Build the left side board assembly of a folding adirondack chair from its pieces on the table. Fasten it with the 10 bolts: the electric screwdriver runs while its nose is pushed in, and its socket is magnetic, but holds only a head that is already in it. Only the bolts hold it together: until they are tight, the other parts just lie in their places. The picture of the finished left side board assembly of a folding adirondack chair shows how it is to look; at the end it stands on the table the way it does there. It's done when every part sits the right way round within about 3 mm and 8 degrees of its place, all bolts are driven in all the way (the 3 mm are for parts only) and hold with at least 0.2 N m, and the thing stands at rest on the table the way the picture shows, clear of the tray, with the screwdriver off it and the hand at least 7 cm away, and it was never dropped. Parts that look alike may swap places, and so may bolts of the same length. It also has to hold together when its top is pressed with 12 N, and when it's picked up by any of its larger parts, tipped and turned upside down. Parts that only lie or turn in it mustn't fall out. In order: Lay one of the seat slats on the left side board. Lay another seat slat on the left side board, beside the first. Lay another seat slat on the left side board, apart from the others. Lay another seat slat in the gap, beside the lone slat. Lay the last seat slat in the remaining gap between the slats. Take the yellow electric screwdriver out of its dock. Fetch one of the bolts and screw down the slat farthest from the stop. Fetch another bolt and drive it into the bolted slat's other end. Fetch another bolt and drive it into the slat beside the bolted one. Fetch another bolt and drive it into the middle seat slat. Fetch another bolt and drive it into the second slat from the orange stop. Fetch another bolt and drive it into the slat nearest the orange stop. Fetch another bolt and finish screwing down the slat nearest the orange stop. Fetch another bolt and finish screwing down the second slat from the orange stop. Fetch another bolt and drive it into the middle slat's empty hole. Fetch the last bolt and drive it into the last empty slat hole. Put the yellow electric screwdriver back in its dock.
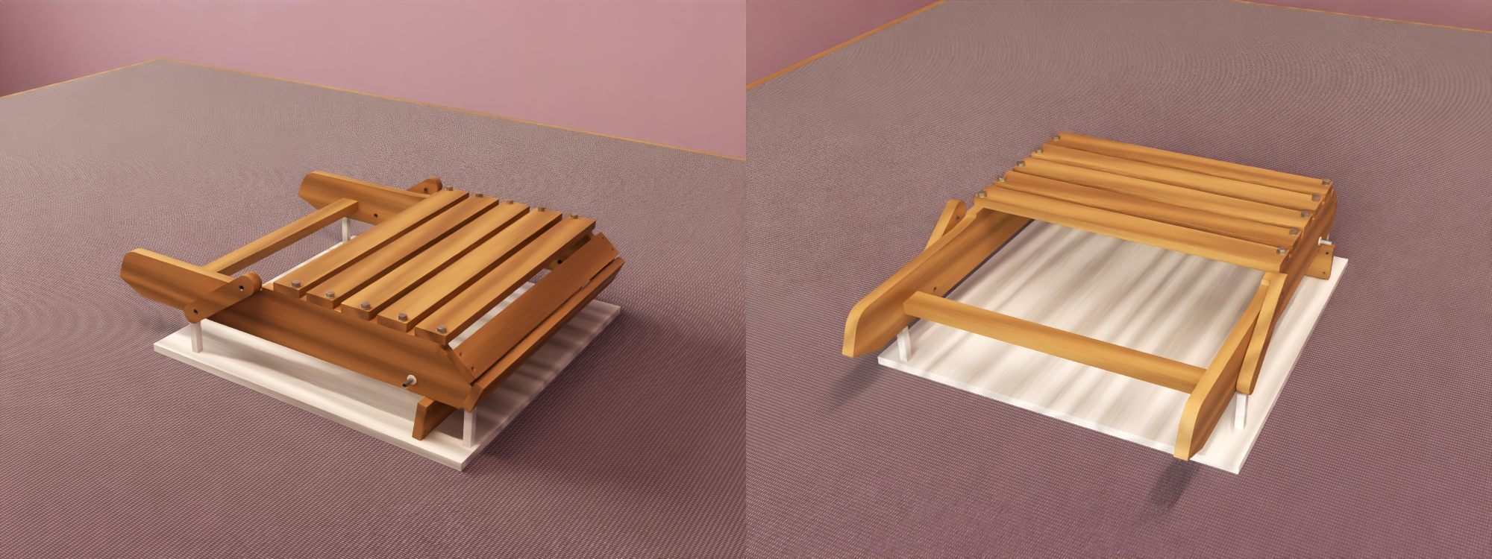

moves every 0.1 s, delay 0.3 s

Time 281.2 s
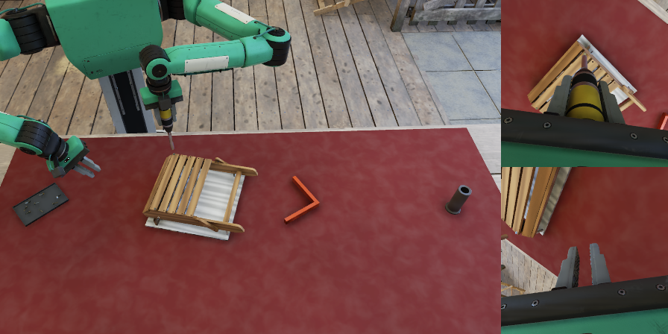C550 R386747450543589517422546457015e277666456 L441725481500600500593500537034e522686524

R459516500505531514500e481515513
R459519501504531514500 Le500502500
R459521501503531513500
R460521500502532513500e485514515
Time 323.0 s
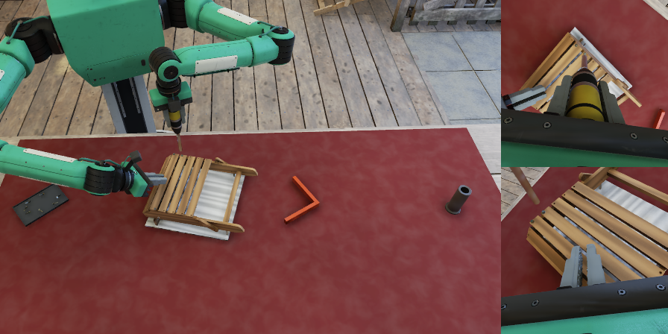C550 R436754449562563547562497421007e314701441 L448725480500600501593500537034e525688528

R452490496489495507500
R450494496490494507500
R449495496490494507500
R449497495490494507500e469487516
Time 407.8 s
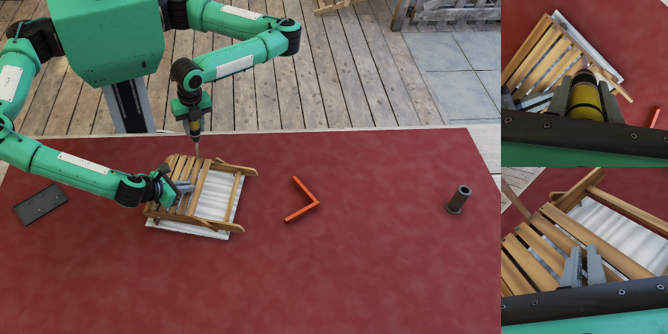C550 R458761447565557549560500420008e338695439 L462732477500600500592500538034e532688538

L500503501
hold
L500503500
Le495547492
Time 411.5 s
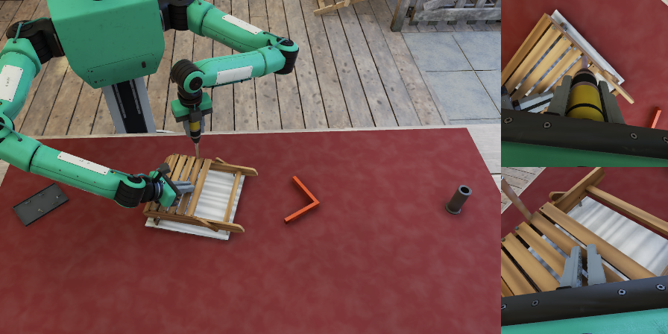C550 R458761446565557549560500420008e338694439 L462733477499600500592500538034e530703536

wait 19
L500503501
L500501500e500497499
L500499500e501491500
L500496500e501489500
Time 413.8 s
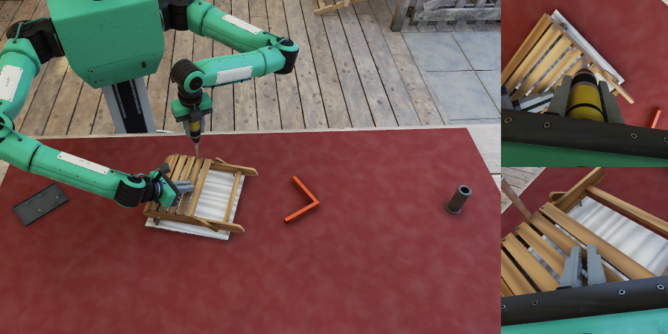C550 R458761447565557549560500420008e338694439 L462733477499600500592501538034e530703536

L500494501e501488500
L500492501e501488500
L500488501e500485500
L499487501e500484499
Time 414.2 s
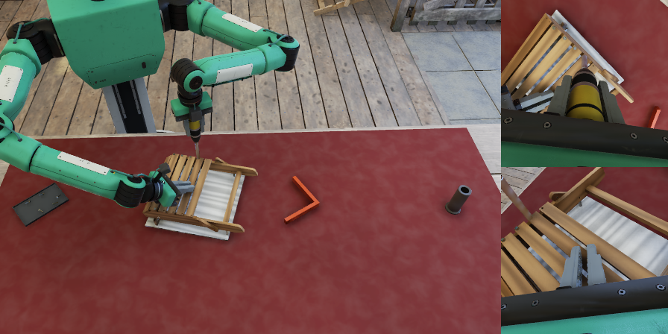C550 R458761446565557549560500420008e338695439 L462732477499600501592500538034e530700536

L498488501e500485499
R499497501 L499489501e500486500
R498492501500501501500e499498500 L500491500
R494484501502503503500 L500494500e499494500
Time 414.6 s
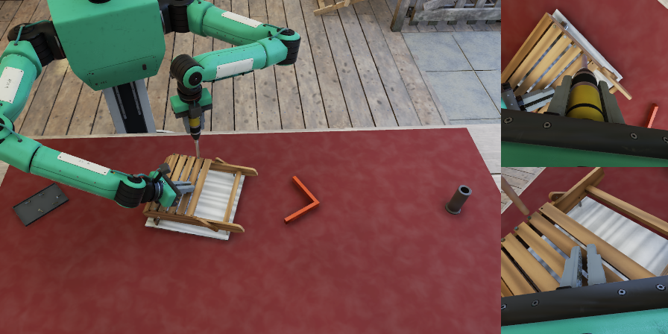C550 R458761446565557550560501420008e338695439 L462728477500600500592500538034e531694536

R488478501504506507500
R480471502506510511500
R472467504509513515500
R465465503511517519500e481446512
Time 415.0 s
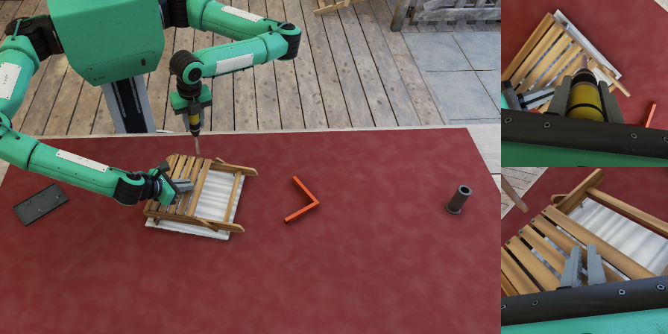C550 R457758447565558549558503419008e337691439 L463725477500600500592500538034e531689536

R461466503512520521505 Le499500499
R459469504512521521500e481445521
R458471506511522521503e477458522 Le499498500
R457477506511523522500e472472521
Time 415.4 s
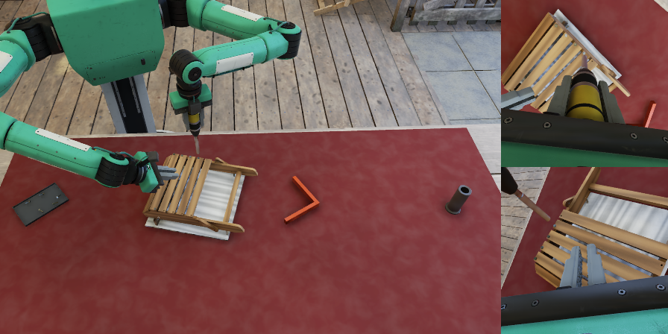C550 R446744447561566544538525411008e329670441 L462725477500600500592500538034e531690536

R457476504510524521500e471476518 L499496500
R457482504509526520500e471481515
R456490505509527520500e471487514
R456496505508527519500e472492512
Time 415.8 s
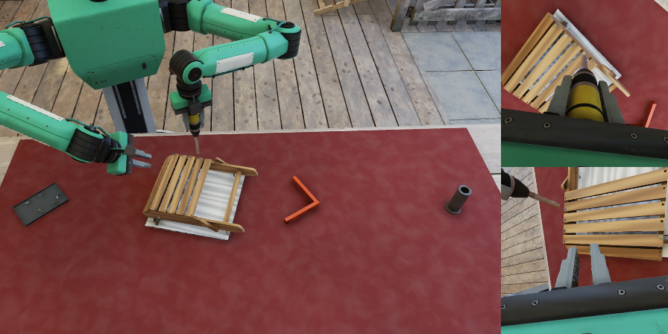C550 R428732449552577537495546412016e317650450 L463725477500600500592500538034e531689537

R457501505507527519500e473498511
R457506505506528518500e474502509
R457512504505529517500e473507507
R457518504504529517500e475511505
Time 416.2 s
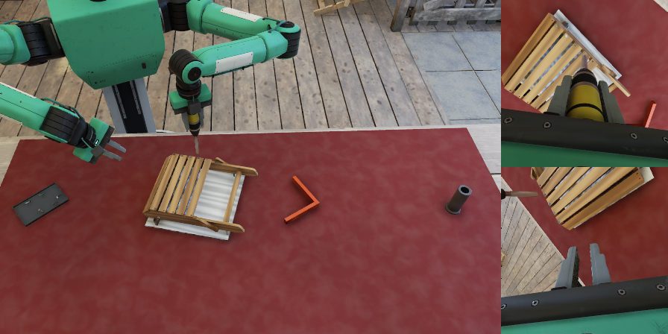C550 R409727451541586529448549430016e303643457 L462725477500600500592500538034e531689537

R458523503503529516500e476516503
R459526503501530515500e475521502
R459529503500530514500e475526501
R460533504500529512500e475532500
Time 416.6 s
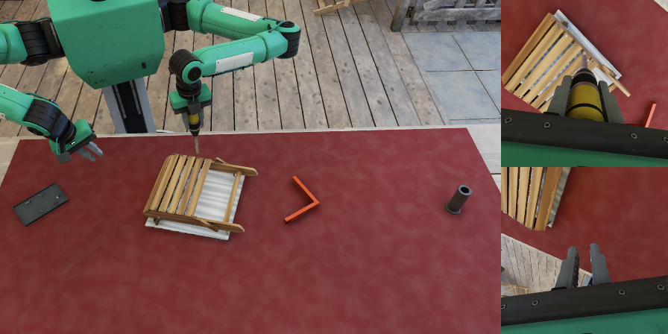C550 R390732453529593521413535465016e290646461 L462725477500600500592500538034e531689537

R461535504499528511500e475536500
R462538504498528511500e476540501
R464539504497527510500e478543502
R467539504497525508500e480543504
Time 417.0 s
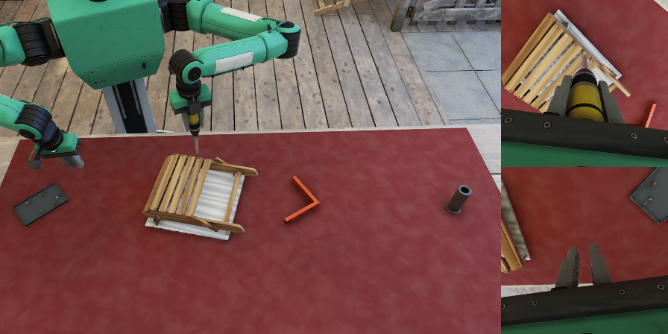C550 R373745454517598512402516509016e278657463 L462725477500600500592500538034e531689537

R471536504497522507500e483539505
R478532504498516506500e489534503
R486526503498511504500e494526501
R494517502498506502500
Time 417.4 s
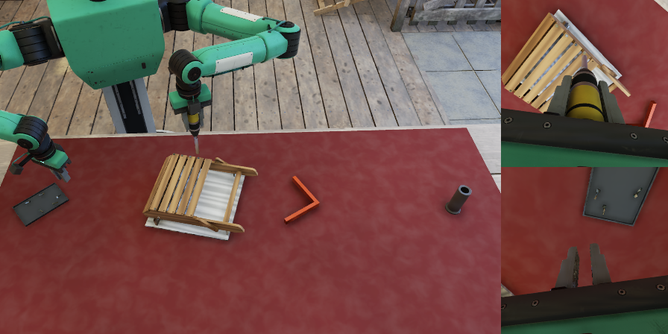C550 R357763455506600504412503547016e267676464 L462725477500600500592500538034e531689537

R498510502499502501500e501510499
hold
hold
hold
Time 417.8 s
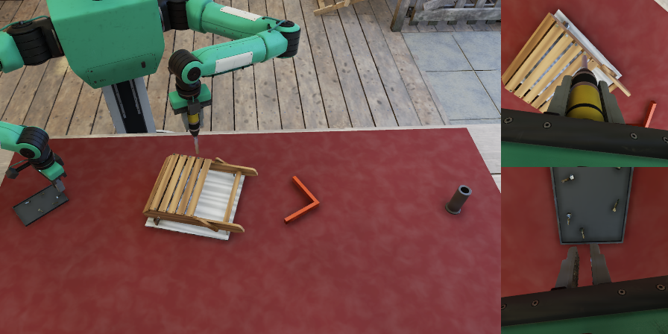C550 R350775456500600501422500563016e263687466 L462725477500600500592500538034e531688537

hold
hold
hold
hold
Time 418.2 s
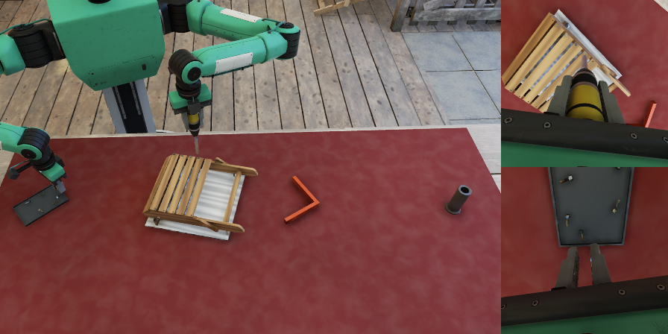C550 R350776456500600501422499563016e263689466 L462725477500600500592500538034e531690536

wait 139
R500499501500500500497
R500500501502500498500
R500501501505501496497
R500501501509501492500
R500502500514500488500
R499503500518500485500
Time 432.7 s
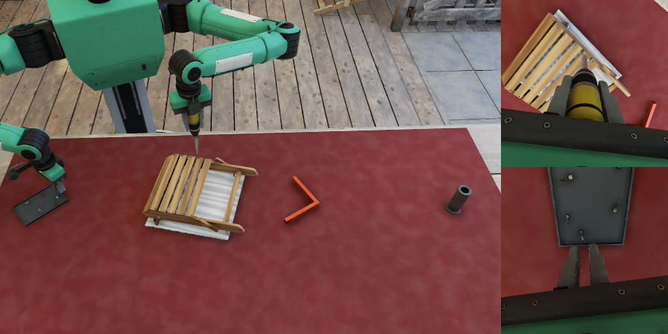C550 R350776456501600502422499563013e262689466 L462725477500600500592500538034e531690536

R499503499521501483500
R499503499519501485500
R500504500515500487500
R500504501510500491500
